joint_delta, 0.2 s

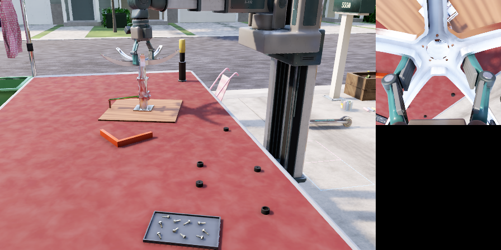R joints -25 91 126 132 3 -91 -100, 697 309 209, -3 5 -100, -82 -57 -1, 66. Torso joints 694. Base. Camera 786 1658 456, -18 -91 -36, -98 20 0

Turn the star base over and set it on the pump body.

R491498498498474508508489 B500500500
